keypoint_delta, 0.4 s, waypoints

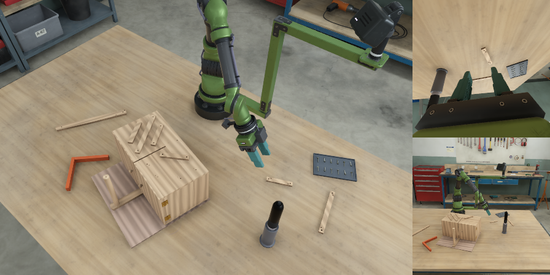R 177 858 653, 43 87 -23, 48 -1 88, 44. Camera 1745, 0 76 65, 100 0 0

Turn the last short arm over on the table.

R527575488543487513515487524
